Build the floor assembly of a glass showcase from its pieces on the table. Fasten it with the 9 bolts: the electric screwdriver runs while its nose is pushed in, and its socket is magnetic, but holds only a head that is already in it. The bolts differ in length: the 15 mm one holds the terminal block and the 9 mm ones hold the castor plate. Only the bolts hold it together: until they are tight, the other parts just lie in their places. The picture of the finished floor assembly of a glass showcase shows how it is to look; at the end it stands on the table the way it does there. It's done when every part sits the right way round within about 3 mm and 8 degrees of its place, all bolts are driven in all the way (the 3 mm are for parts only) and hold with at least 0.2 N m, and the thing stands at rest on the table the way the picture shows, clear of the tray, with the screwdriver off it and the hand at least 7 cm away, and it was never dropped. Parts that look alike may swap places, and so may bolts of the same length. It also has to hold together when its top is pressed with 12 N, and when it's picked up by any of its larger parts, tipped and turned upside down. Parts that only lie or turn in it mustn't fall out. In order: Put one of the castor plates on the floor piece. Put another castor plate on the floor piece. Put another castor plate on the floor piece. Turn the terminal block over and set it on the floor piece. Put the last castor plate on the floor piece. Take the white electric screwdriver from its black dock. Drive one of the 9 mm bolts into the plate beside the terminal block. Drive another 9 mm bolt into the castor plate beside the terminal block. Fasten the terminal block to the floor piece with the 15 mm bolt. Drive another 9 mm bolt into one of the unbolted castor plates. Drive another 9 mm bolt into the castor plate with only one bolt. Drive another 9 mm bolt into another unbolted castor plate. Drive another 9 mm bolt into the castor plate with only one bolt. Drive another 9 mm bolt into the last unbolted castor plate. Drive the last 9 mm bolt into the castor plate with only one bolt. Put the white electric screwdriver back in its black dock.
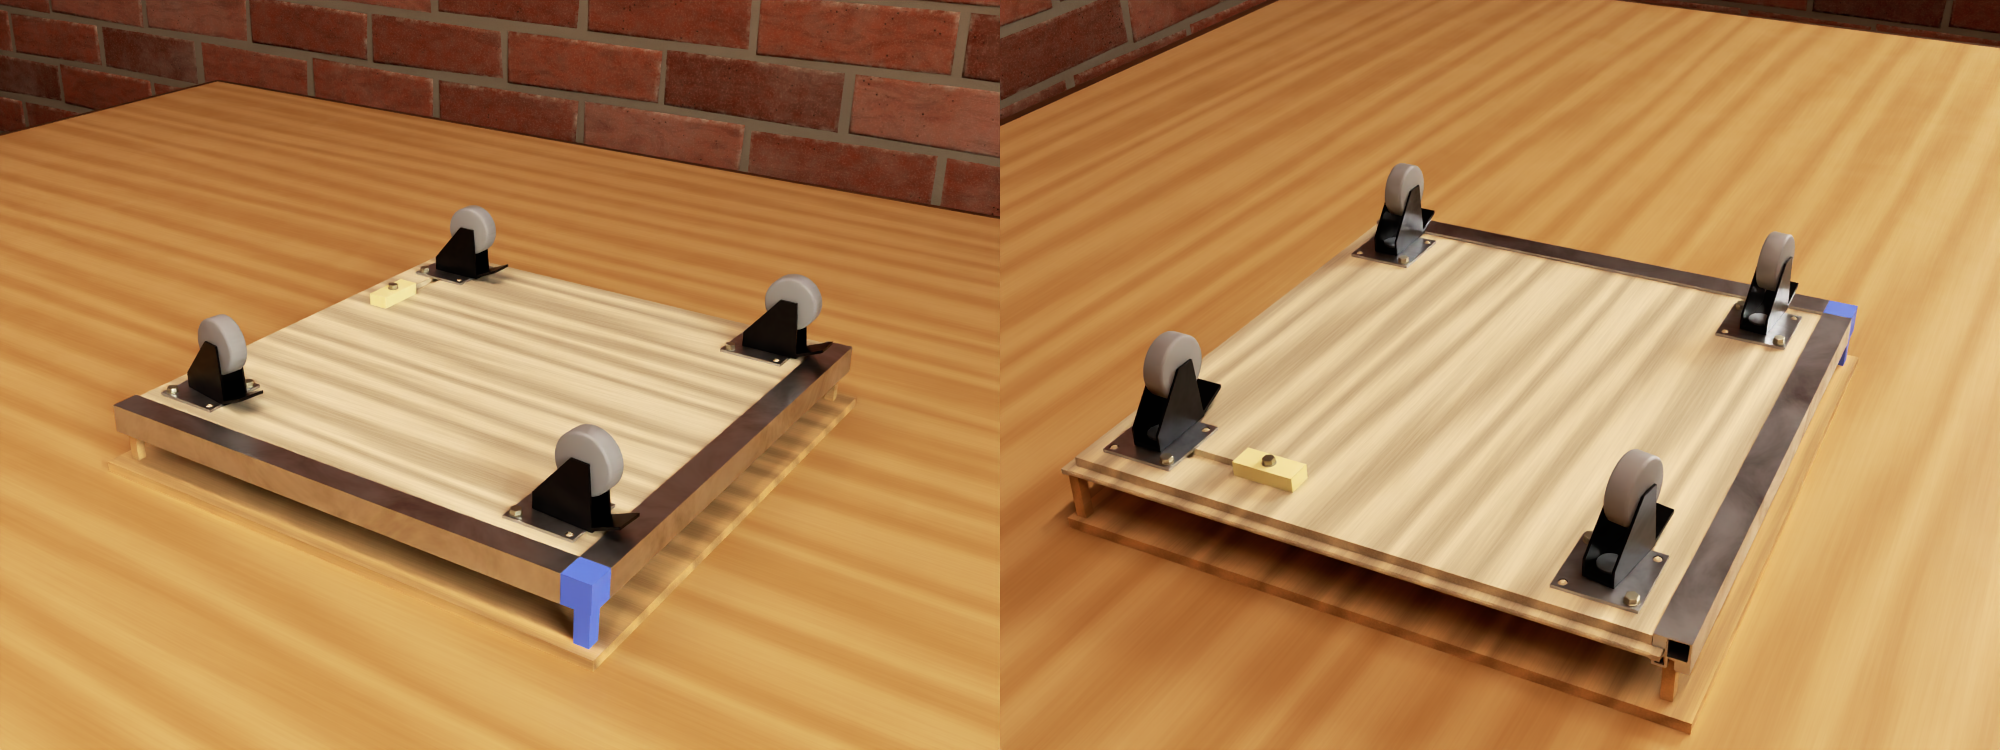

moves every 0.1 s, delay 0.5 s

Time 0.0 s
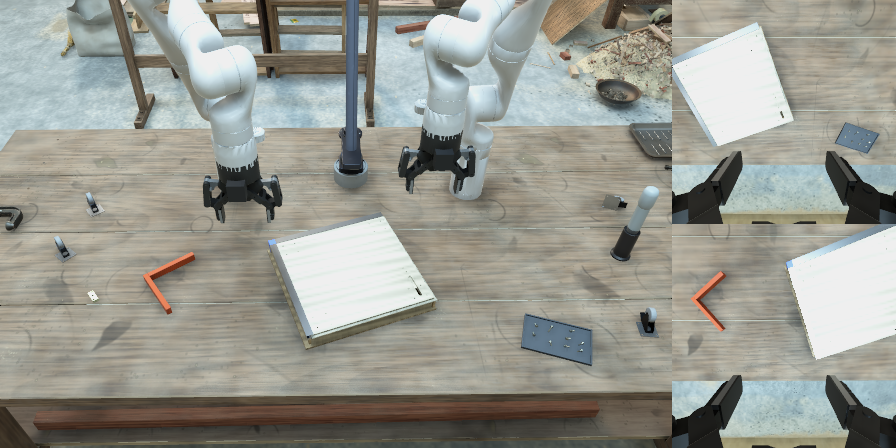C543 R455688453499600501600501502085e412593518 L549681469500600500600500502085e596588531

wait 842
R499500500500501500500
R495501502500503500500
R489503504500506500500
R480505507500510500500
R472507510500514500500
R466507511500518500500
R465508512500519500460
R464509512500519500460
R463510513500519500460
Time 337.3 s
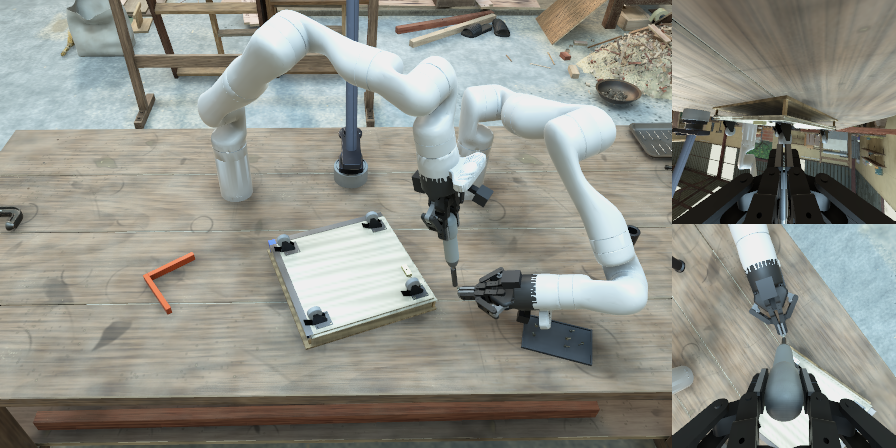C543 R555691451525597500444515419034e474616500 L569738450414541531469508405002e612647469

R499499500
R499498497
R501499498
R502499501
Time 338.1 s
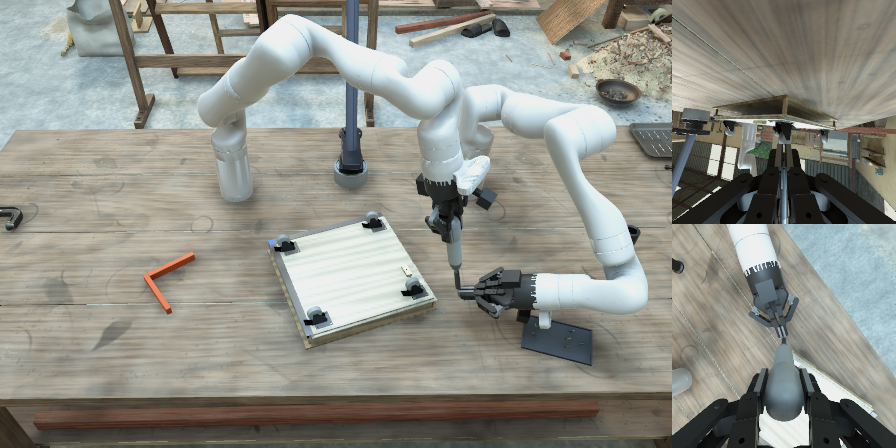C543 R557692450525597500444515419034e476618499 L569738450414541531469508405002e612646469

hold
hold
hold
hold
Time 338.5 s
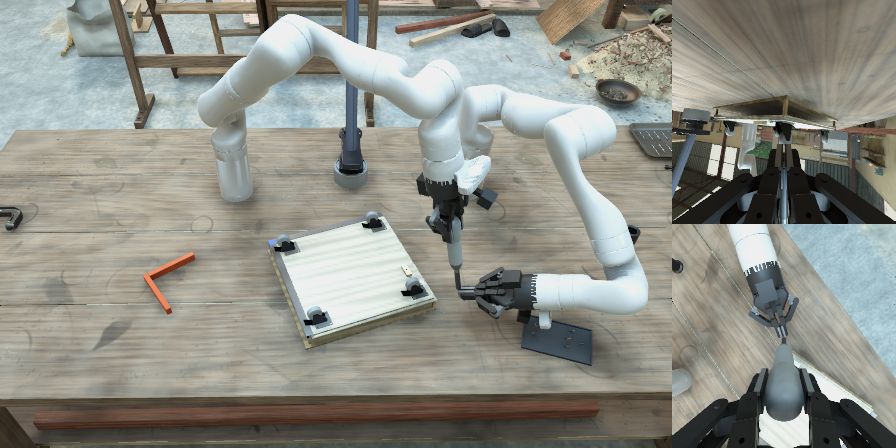C543 R557692451525597499444514419034e476618500 L569738450414541531469508405002e612647469

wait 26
L500500500500500500514
L500500500500500500506
hold
hold
R500496500 L501501500
R499496500 L504500499e498502499
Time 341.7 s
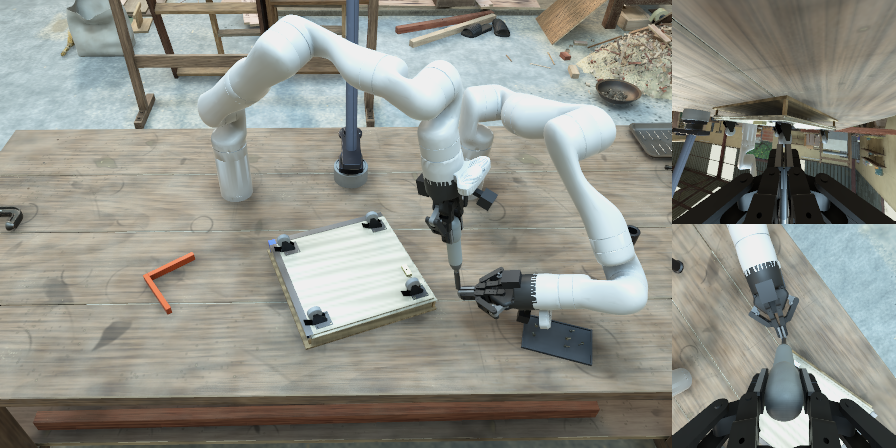C543 R557692451525597499444514419034e476618499 L569738450415541531469508405002e612646469

R498494500 L508498497
R497491502 L513496496499501499500
R494489507500501501500 L517494496497502498500
R490488514500503503500 L519492496494504496500
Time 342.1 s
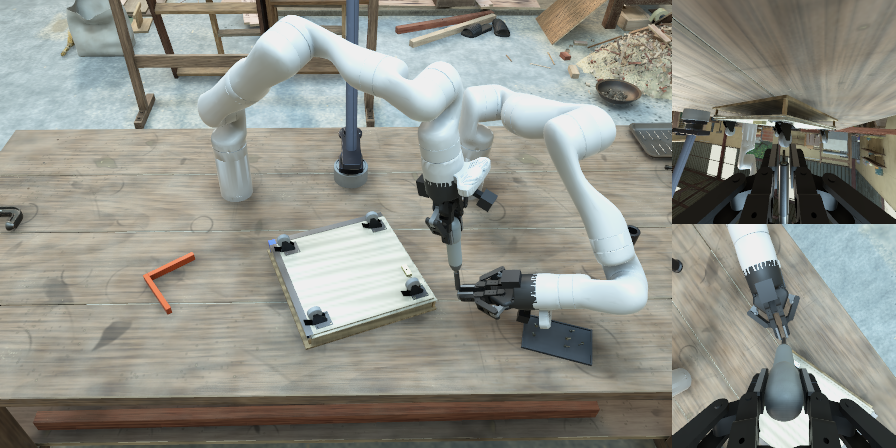C543 R557693451525597499444514419034e476618499 L569738450415541531469508405012e612646469

R486490522500504506500 L518492496490506494500
R483494529500506507500 L516493498488509493500
R480499534501507508500 L516494500487510492497
R478505534500507509500 L515494499486511491500
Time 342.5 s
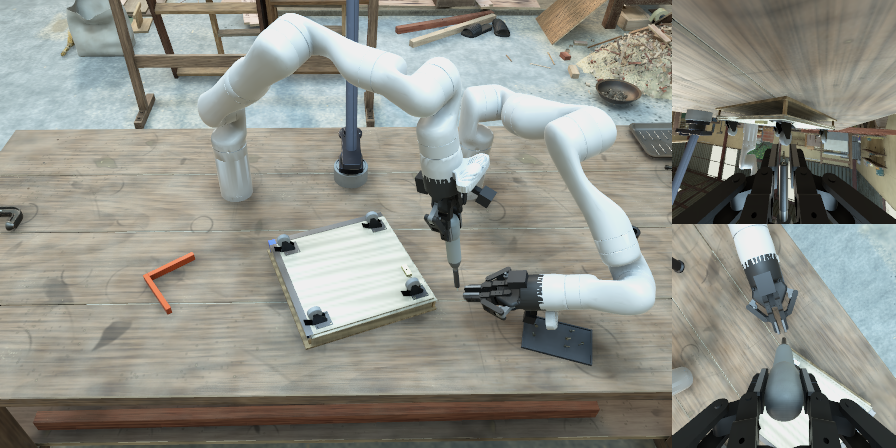C543 R556691451525597499444514419034e475617500 L573737449415542532468508405012e612647469

R480510532500507509500 L516496499486511491500
R484515527500506507500 L515498499487512491500
R488517519500504505500 L516500500488513491500
R492517512500502503500 L515500499488513491500
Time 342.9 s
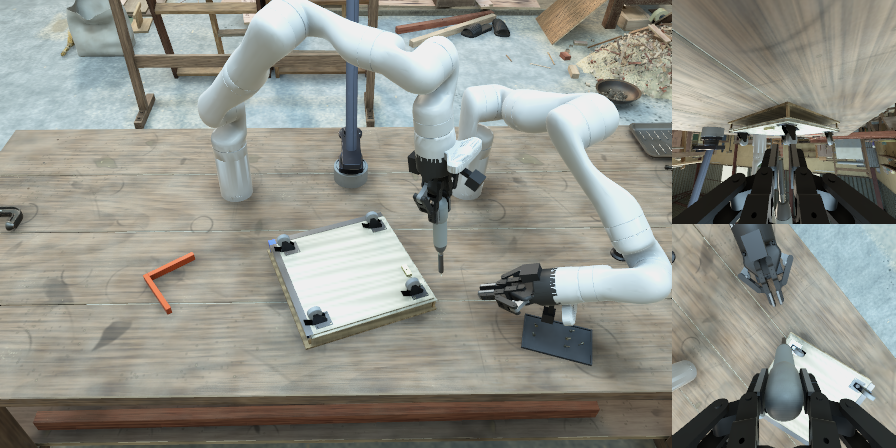C543 R550688461517598498437509423034e473611506 L581734447422554533460497409012e612642472

R496512506 L516502499489513491500
R498508501 L516503499490514491500
R499505500 L516505499490514491500
R500502500 L517506499490514491500
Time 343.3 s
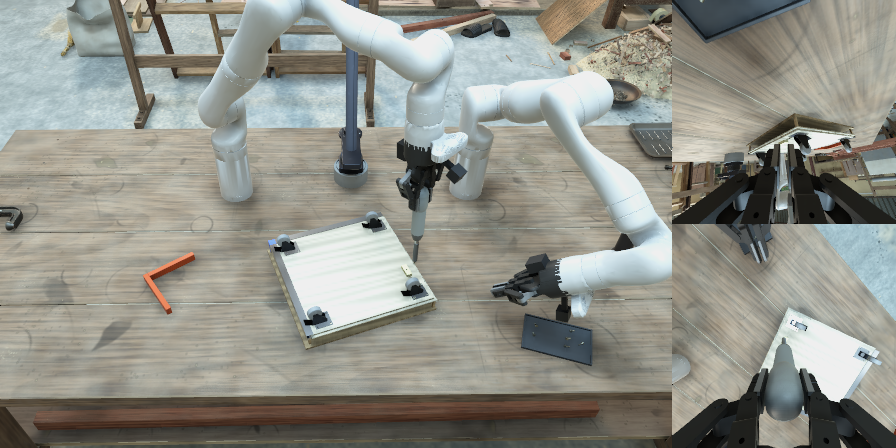C543 R542693473506600497429502429034e471604515 L587732447435569532444486418008e608633476

L516507499491515491500
L516509499492516491500
L516510498492516490500
L516511498492515490500
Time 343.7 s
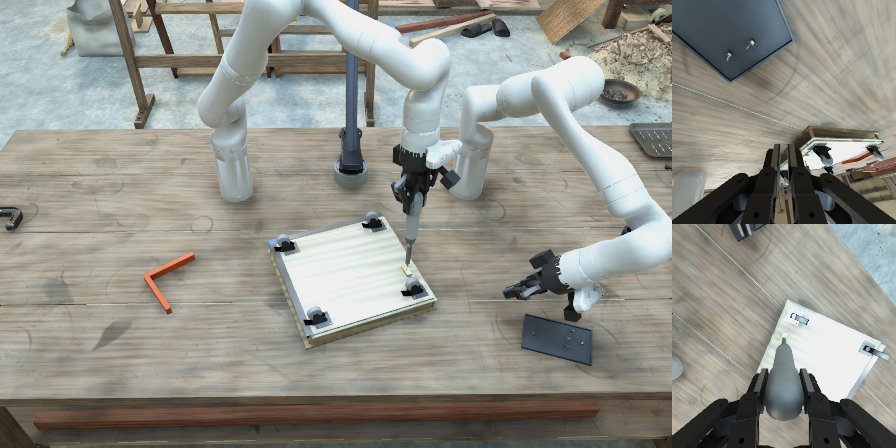C543 R541698476504600497428501430034e471603517 L594733447451581532427482434008e604627479

L516512499493516491500
L517514500494516491500
L514514499495515491500e482498501
L512515499496513492500
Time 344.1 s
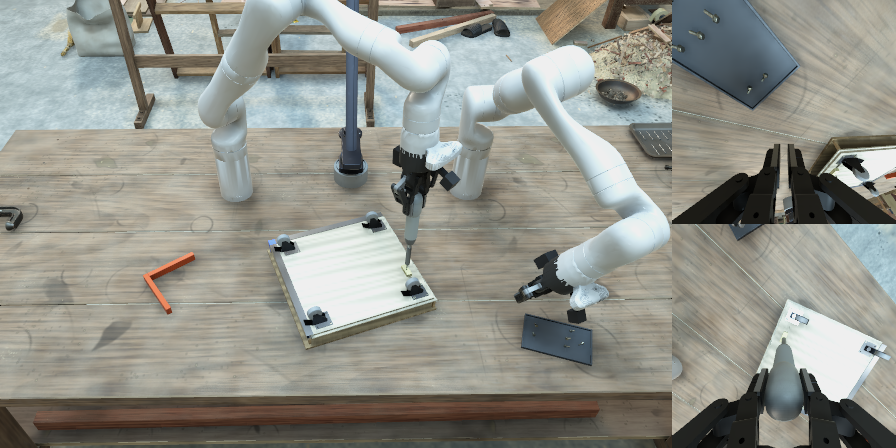C543 R541698476504600497429501430034e471603517 L601737446468590530413484454008e599623481

L509514499497510493500
L507512501498506495500
L501508500
L501505500
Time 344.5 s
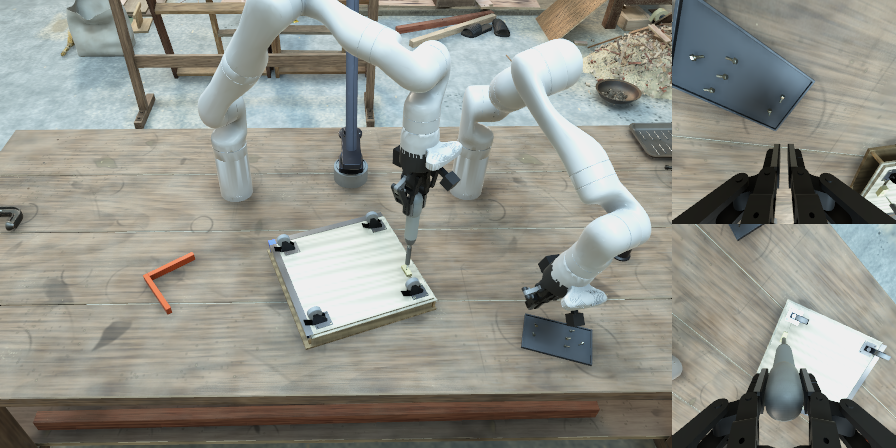C543 R541698476504600497429501430034e471603517 L608742446486596526403492476008e594621483

hold
hold
L500500500
hold
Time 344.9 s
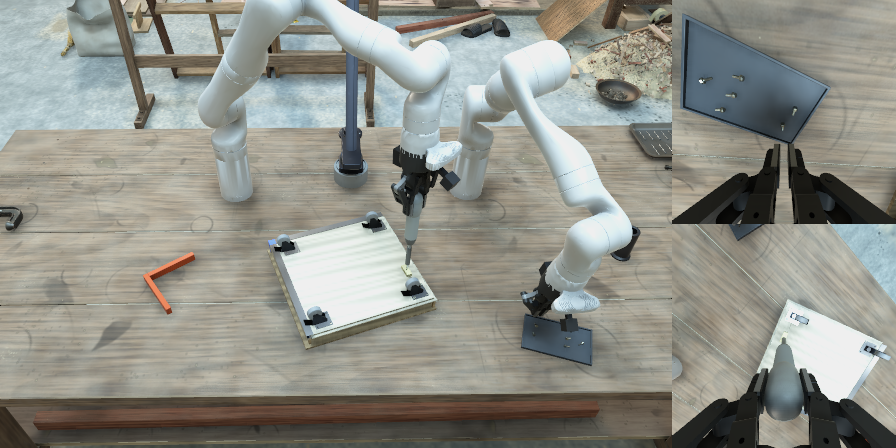C543 R541698476504600497429501430034e471603517 L611748446496597523401499488008e589621482

L500500500
hold
hold
hold
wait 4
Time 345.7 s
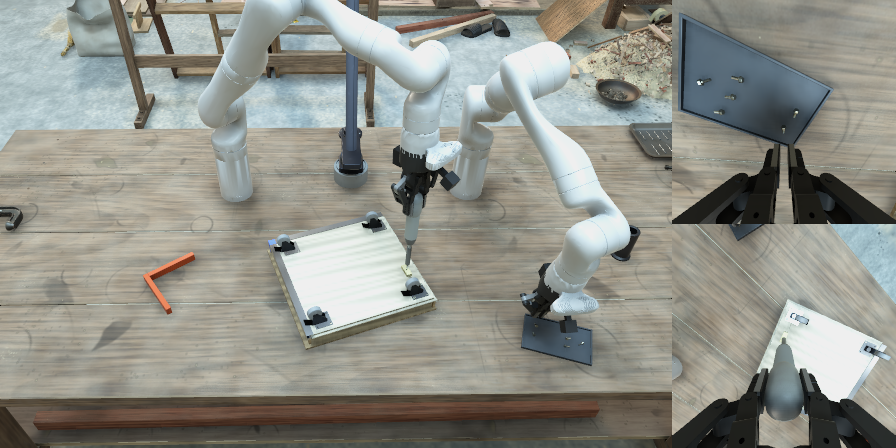C543 R541698476504600497429501430034e471603517 L611749446497597523401499488008e588622482

hold
hold
hold
hold
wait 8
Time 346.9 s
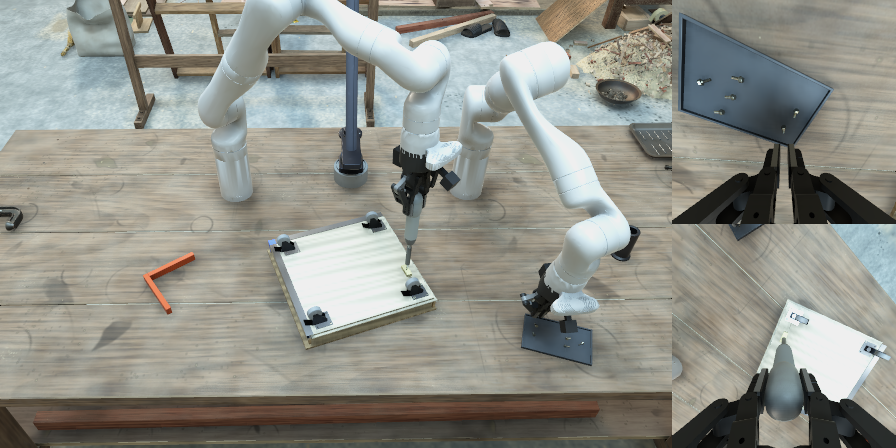C543 R541698476504600497429501430034e471603517 L611749446497597523401499488008e588622482

hold
hold
hold
hold
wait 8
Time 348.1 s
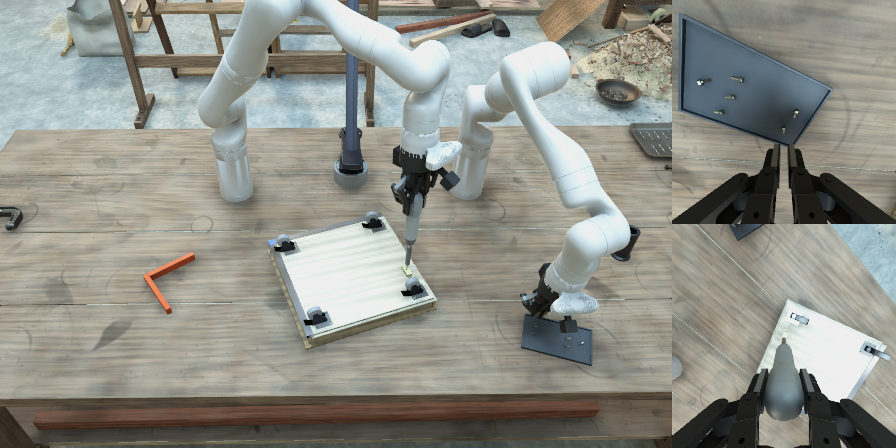C543 R541698476504600497429501430034e471603517 L611749446497597523401499488008e588622482

hold
hold
hold
hold
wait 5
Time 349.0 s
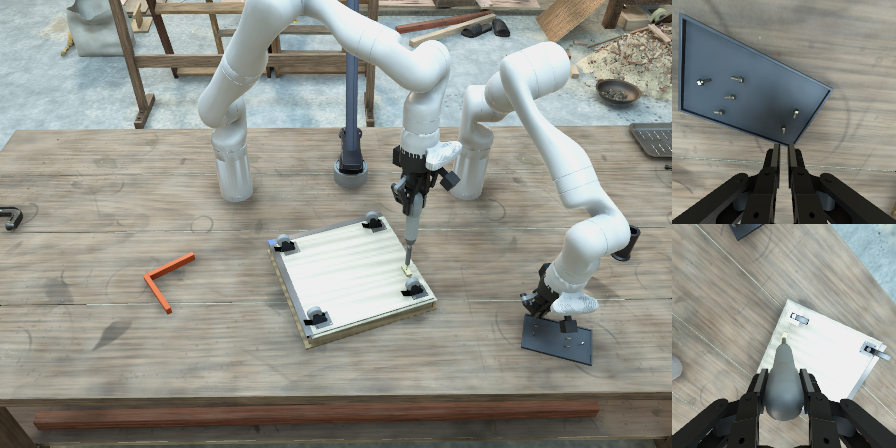C543 R541698476504600497429501430034e471603517 L611749446497597523401499488008e588622482

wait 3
R500501500 L500502500
R500503501 L500504500500501500500
R500503501 L500507501
R500502500 L500509501500502500500
L501510501
R499501500 L501509500500501500500
L501507500
L499505500
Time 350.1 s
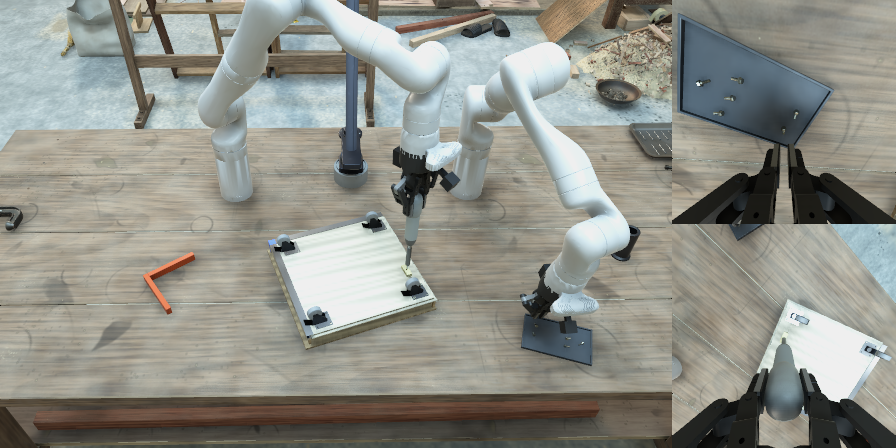C543 R541699476505600497429501430034e471603517 L611750445497597523401499489008e589622482

R500502500 L500504500
R500503500
L500501500
R499503501500500501500
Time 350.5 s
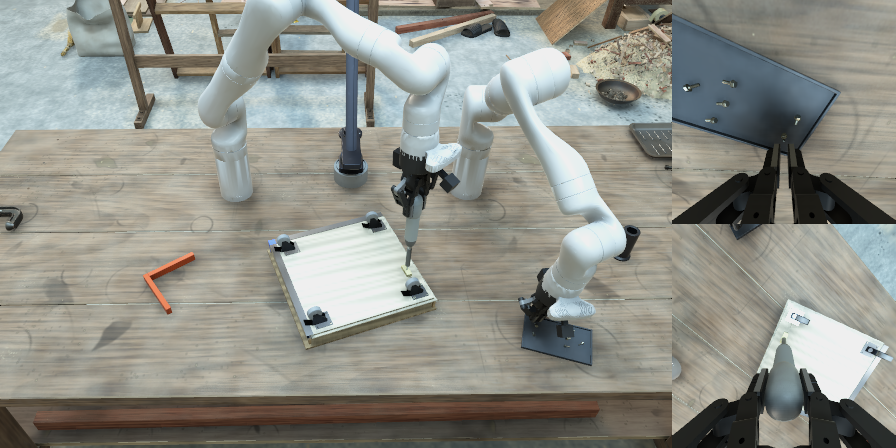C543 R541700476505600497429501430034e471603517 L611753446497597523400499491008e589624480

hold
hold
hold
hold
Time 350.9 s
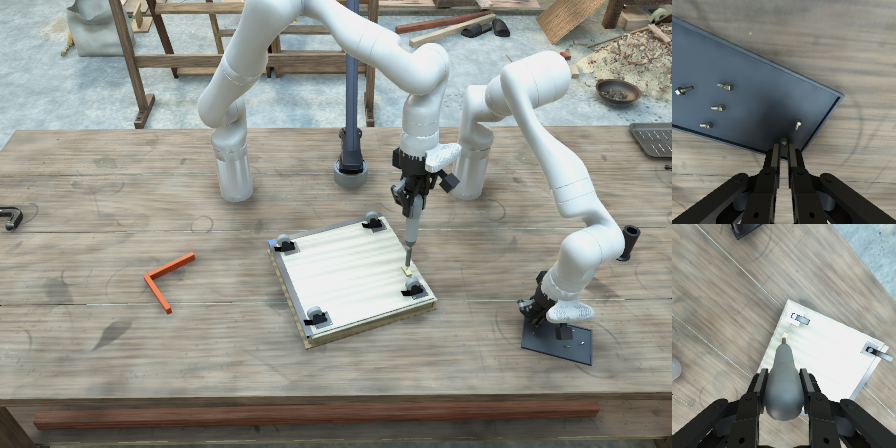C543 R541700476505600497429501430034e471603517 L611755446497597523400499491008e589625480

hold
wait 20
R500502500
R500500500
R500498500
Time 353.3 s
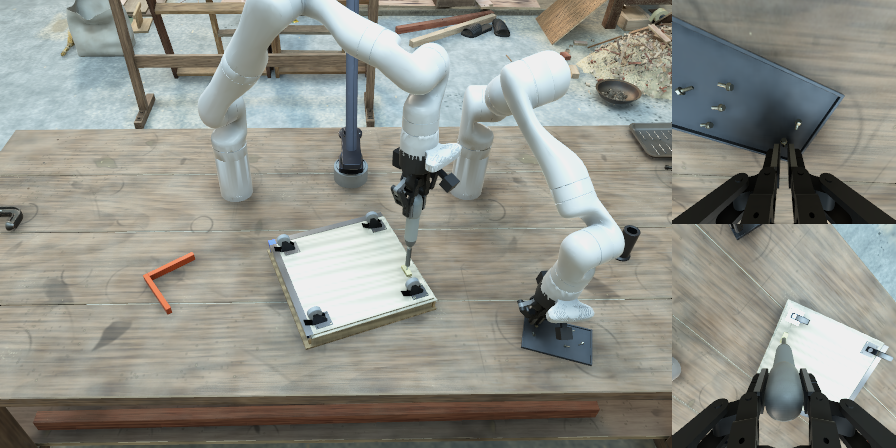C543 R541700476505600496429501430034e471603517 L611755446497597523400499491008e589625480

R499498500
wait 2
R500499500
R500500500
hold
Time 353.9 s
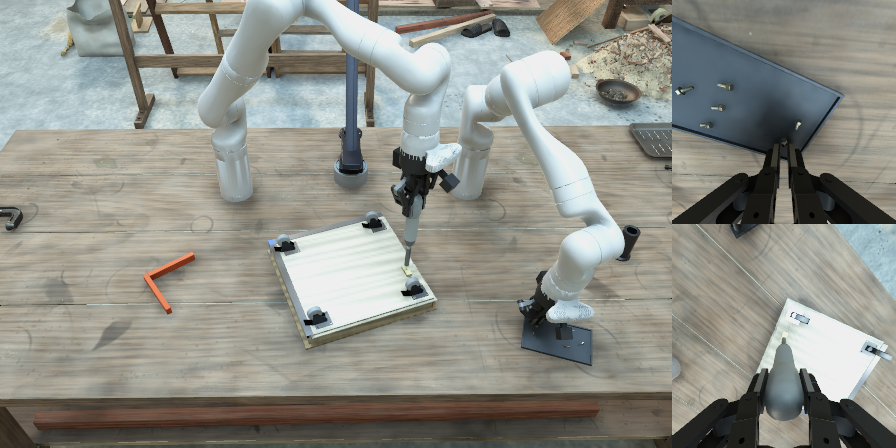C543 R541700476504600497428501430034e472604517 L611755446497597523400499491008e589625480

R500500501
R499500502
R499500501
R499500499
R500500498
R501500498
R502500499
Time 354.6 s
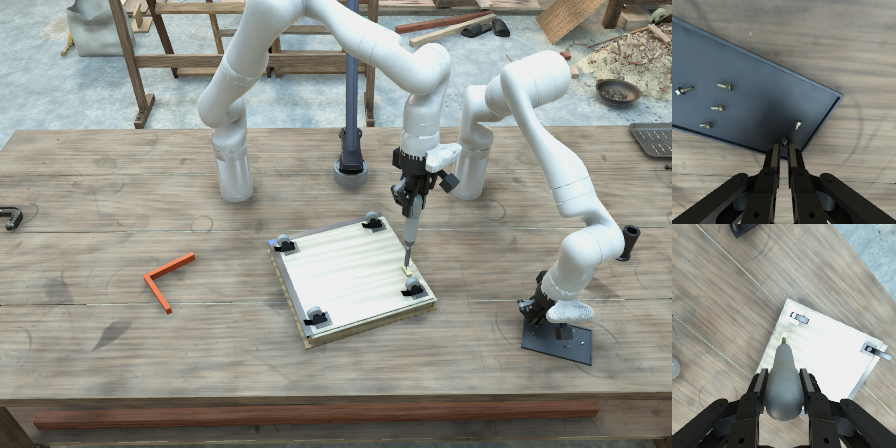C543 R541700476504600497428500430034e472604517 L611755446497597523400499491008e589625480

R502500500
R501500501
R501501502
R500501501
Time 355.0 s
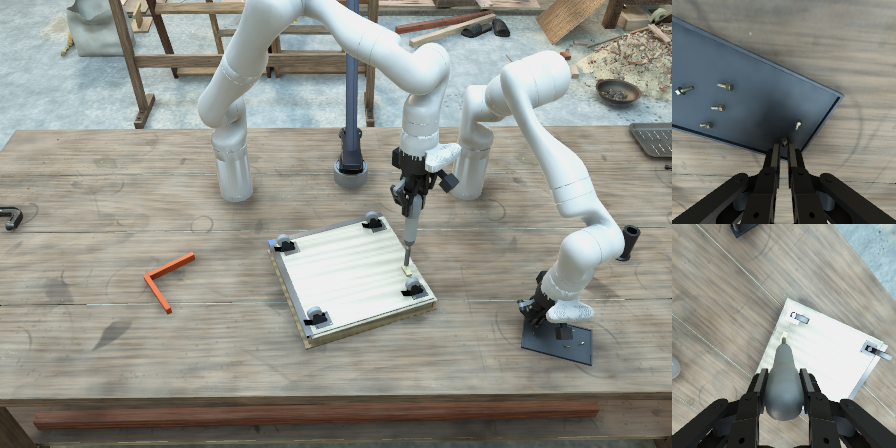C543 R541700476504600497429501430034e471604517 L611755446497597523400499491008e589625480

R499501500
hold
R499499500
hold
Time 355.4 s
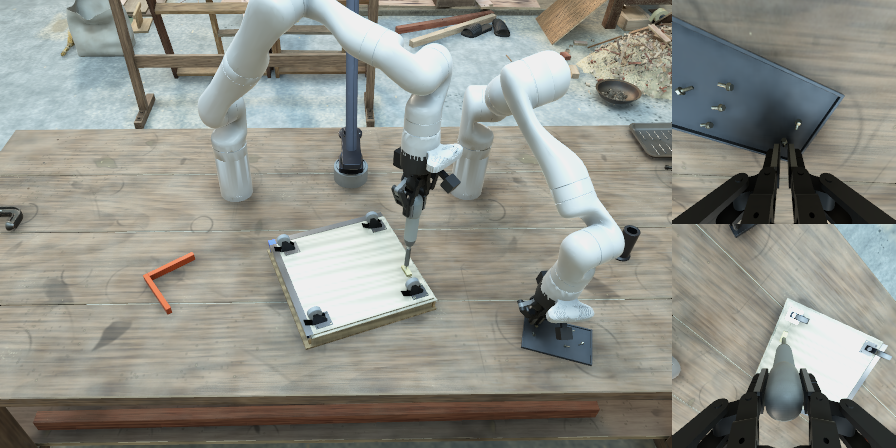C543 R541700476503600497428500430034e472604516 L611755446497597523400499491008e589625480

hold
hold
hold
hold
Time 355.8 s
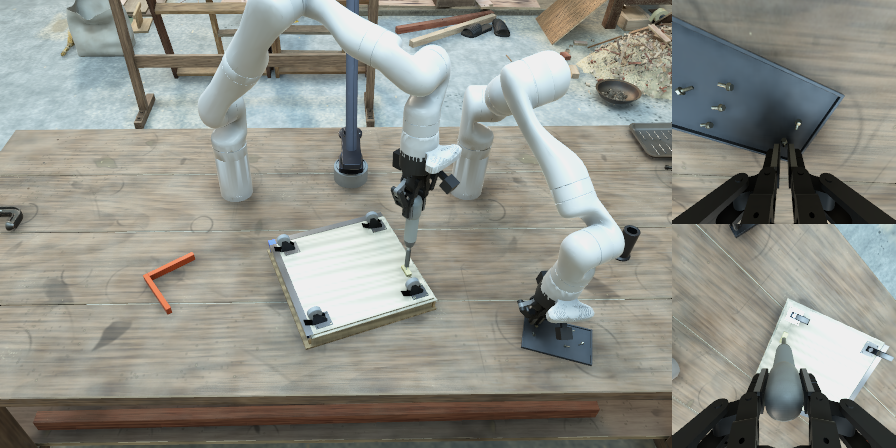C543 R541700476504600497428501430034e472604517 L611755446497597523400499491008e589625480

hold
hold
hold
hold
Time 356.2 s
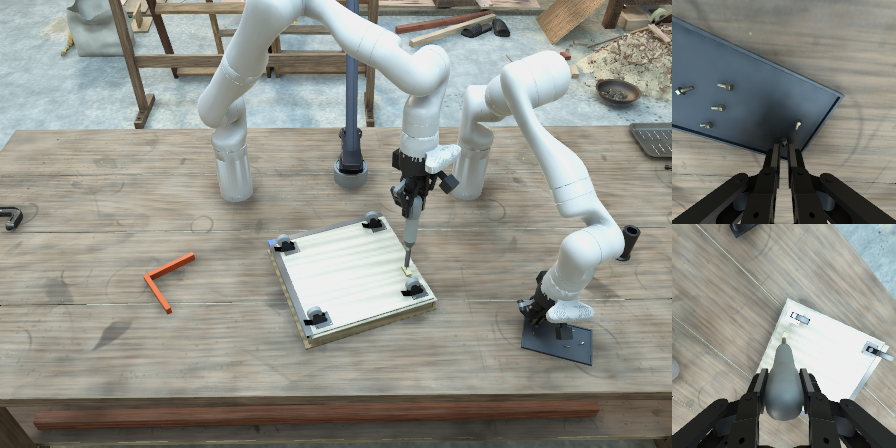C543 R541701476504600497429501430034e472604517 L611755446497597523400499491008e589625480

hold
hold
hold
hold
hold
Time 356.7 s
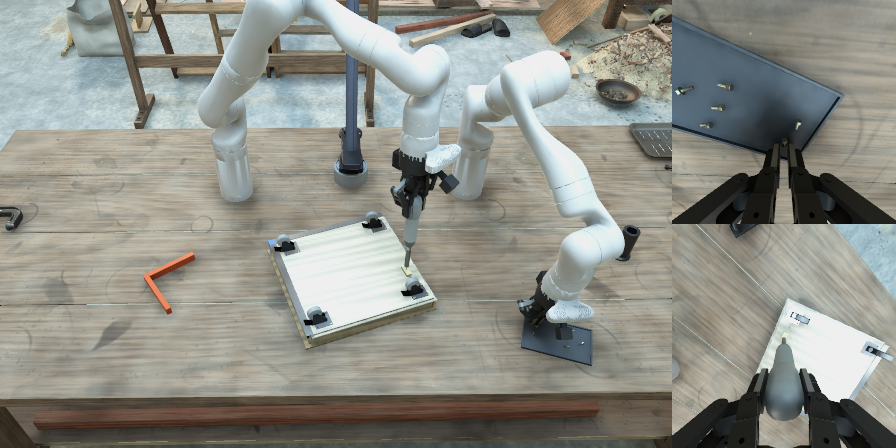C543 R541701476504600497429501430034e472604517 L611755446497597523400499491008e589625480

hold
hold
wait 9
R500501500
R500502500
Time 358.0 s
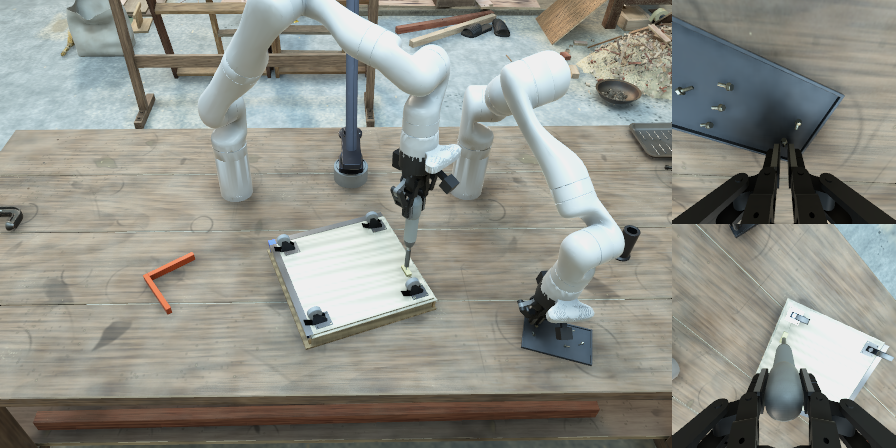C543 R541701476504600497429501430034e472604517 L611755446497597523400499491008e589625480

R500503500
R500502500
hold
R499499501
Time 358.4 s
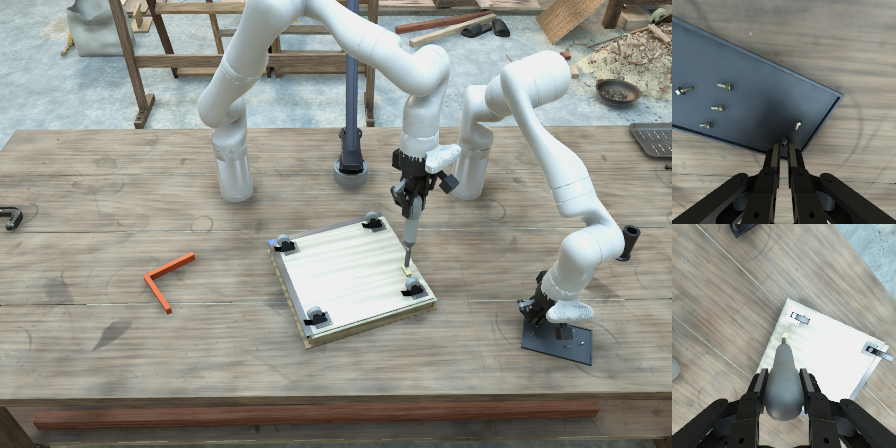C543 R541701476504600497429501430034e472604517 L611755446497597523400499491008e589625480

hold
R499500499
R500500498501500501500
R501500498
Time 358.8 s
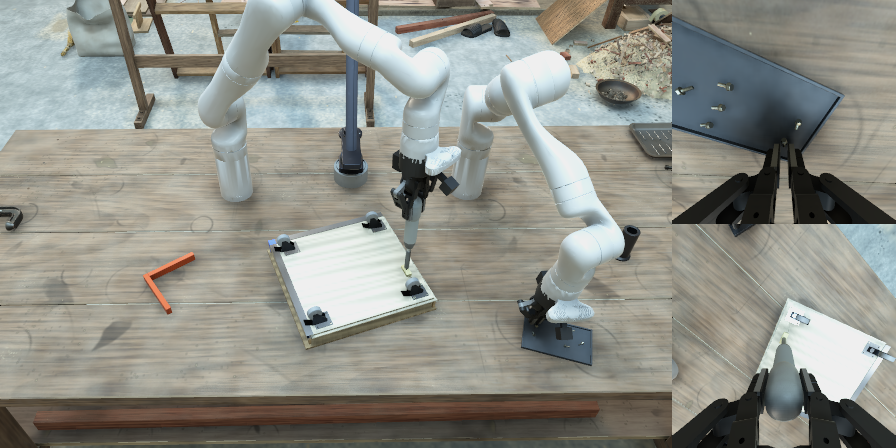C543 R541702476504600497429501430034e472604516 L611755446497597523400499491008e589625480

R501500500
R501500501
hold
R499500501
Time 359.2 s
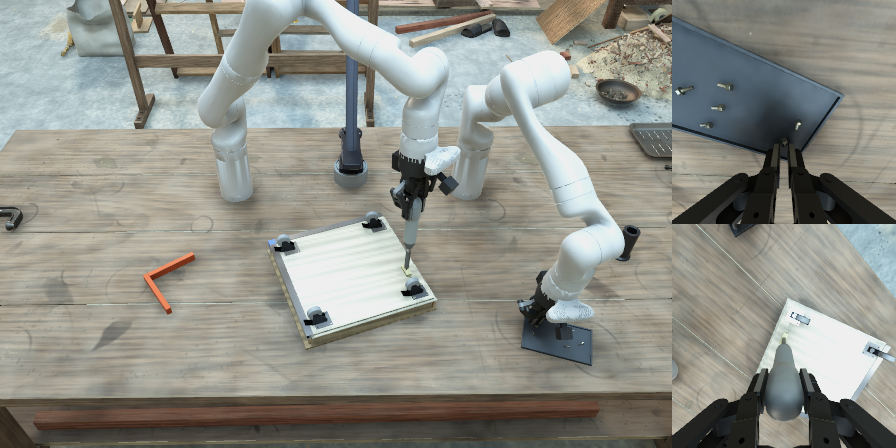C543 R541702476504600496429501430034e472604517 L611755446497597523400499491008e589625480

hold
R499501500
hold
hold
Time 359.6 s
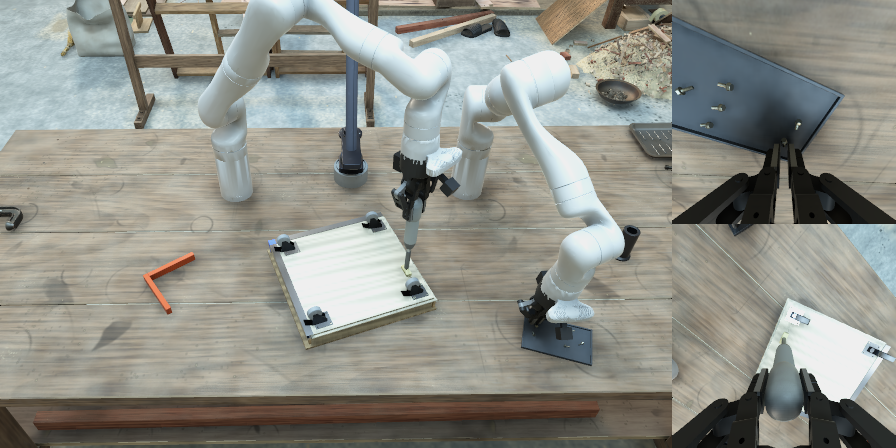C543 R541702476503600497428500430034e472604516 L611755446497597523400499491008e589625480

hold
hold
hold
hold
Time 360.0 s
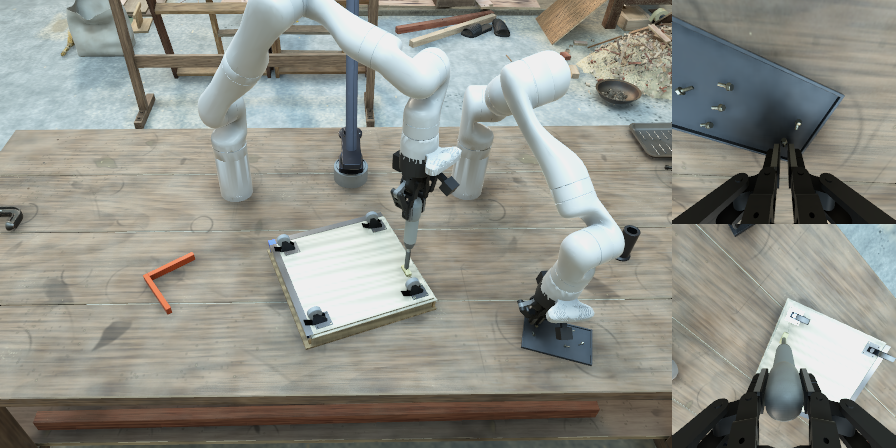C543 R541702476504600497429500430034e472604516 L611755446497597523400499491008e589625480

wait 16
R500500500
R500499500
R500498500
hold
R500499500
hold
hold
R501500499
R501500500
R501500501
R500500502
R499500502
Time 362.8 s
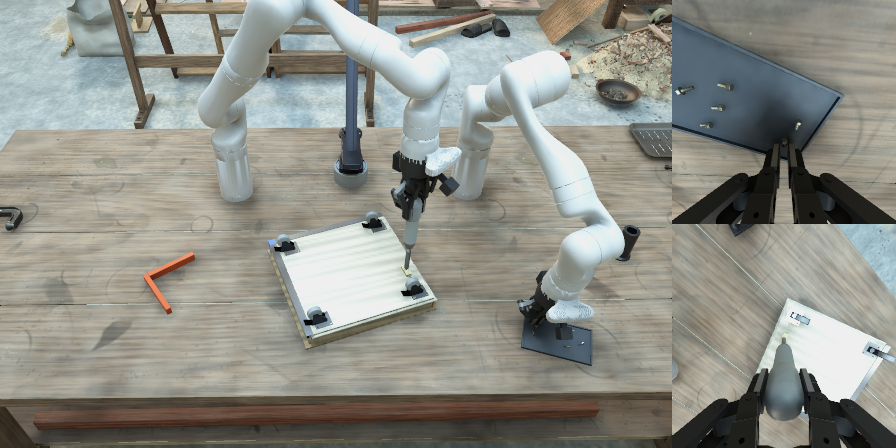C543 R541702476504600497429501430034e472604516 L611755446497597523400499491008e589625480

R498500501
R498500500
R499500499
R500500499
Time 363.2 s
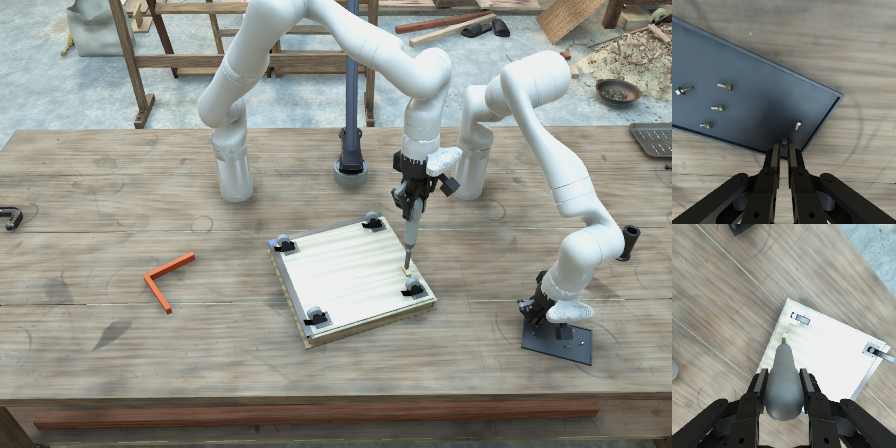C543 R541702476503600497428500430034e472604516 L611755446497597523400499491008e589625480

hold
R500501500e499501496
hold
hold
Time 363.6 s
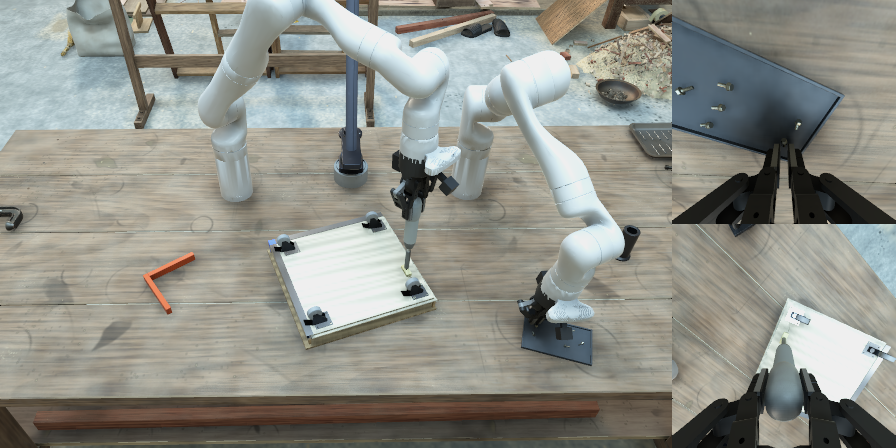C543 R541702476504600497429501430034e472604517 L611755446497597523400499491008e589625480

hold
hold
hold
hold
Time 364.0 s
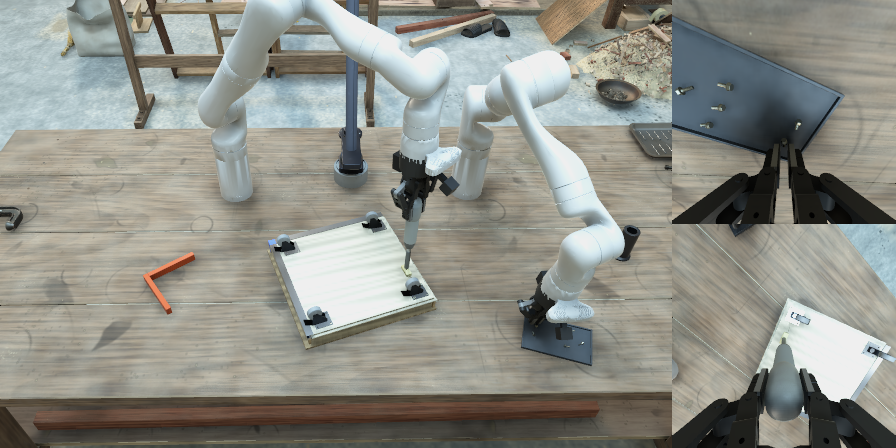C543 R541702476504600497429501430034e472604516 L611755446497597523400499491008e589625480

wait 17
R500500500
R500499500
hold
hold
hold
hold
R500500501
R499500502
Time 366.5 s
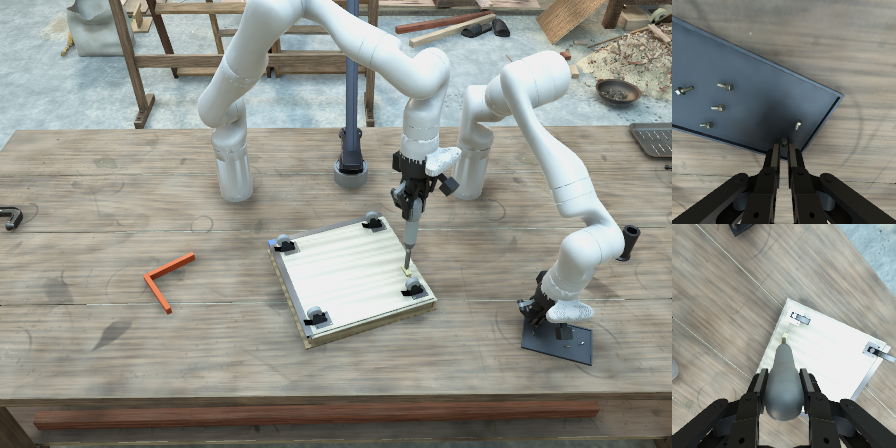C543 R541702476504600497429501430034e471604515 L611755446497597523400499491008e589625480

R499500501
R499500500
R500500498
hold
R501500499
R502500501
R501500501
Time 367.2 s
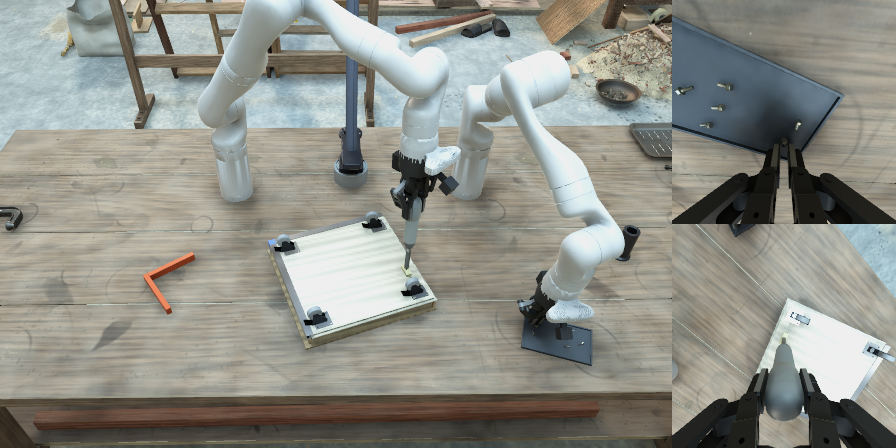C543 R541702476504600496429500430034e471604516 L611755446497597523400499491008e589625480

hold
R499500500
R499501500
R499501500
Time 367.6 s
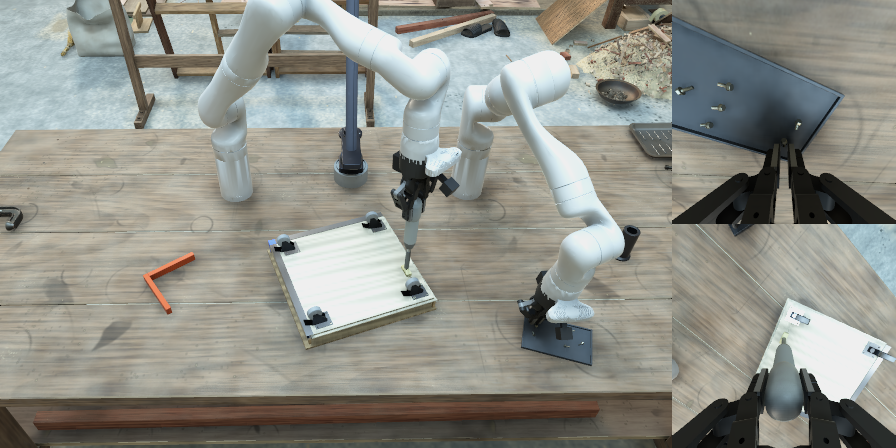C543 R541702476504600497428501430034e471604515 L611755446497597523400499491008e589625480

hold
hold
hold
hold
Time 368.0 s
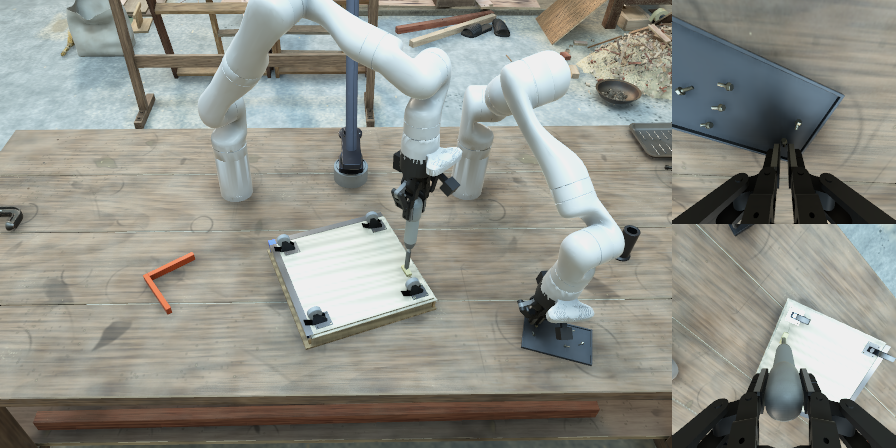C543 R541702476504600497429501430034e472604515 L611755446497597523400499491008e589625480

hold
hold
hold
hold
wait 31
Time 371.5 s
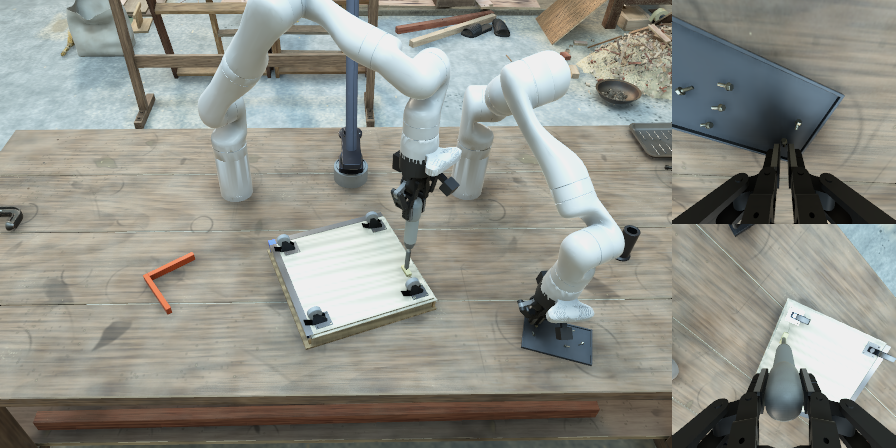C543 R541702476504600497429501430034e471604515 L611755446497597523400499491008e589625480

hold
hold
hold
hold
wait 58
